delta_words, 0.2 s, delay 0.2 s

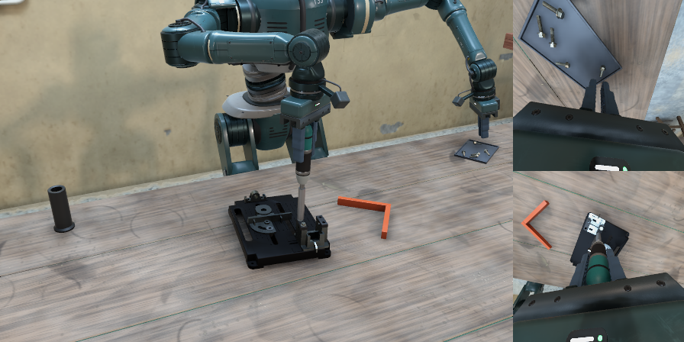R 95 416 898, 0 100 0, -61 0 -79, 30. L 727 611 1463, 21 98 0, 3 0 100, 10. Base. Camera 655, 0 45 89, 100 0 0

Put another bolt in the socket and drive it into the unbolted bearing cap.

R right 1 up 27 tipaway 0 close 30 L right 2 down 2 away 1 ccw 1 B500500500
